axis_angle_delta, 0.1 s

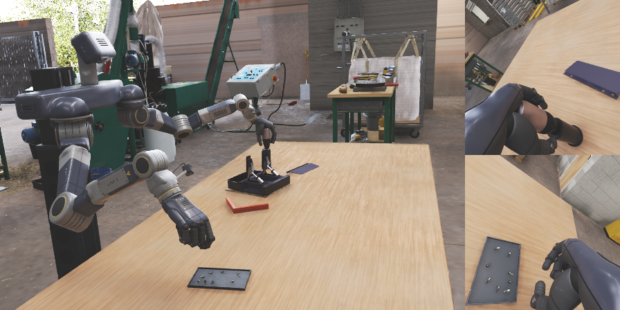R 562 -491 108, 0 0 -100, 92 -40 0, 10, tips 18 29 106, 18 65 108, 6 43 74, -10 40 66, -21 39 59. L 552 637 130, 2 3 -100, -74 -67 -4, 49, tips 15 -15 124, 24 -79 125, 6 -79 125, -10 -40 66, -21 -39 59. Base. Camera 914 -1441 580, -24 94 -23, 97 23 -6

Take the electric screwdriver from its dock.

right position: 0.0 0.0 0.0; gripper: 0.9; thumb: 0.0 0.0 -0.1; index: 0.0 0.0 0.0; middle: 0.0 0.0 0.0; ring: 0.0 0.0 0.0; little: 0.0 0.0 0.0
left position: 0.0 0.0 -0.1; rotation: -0.78 0.55 0.30 0.1; gripper: 4.6; thumb: 0.0 -0.3 0.0; index: 0.0 0.4 0.0; middle: 0.0 0.4 0.0; little: 0.0 0.0 0.0
base: 0.0 0.0 0.0
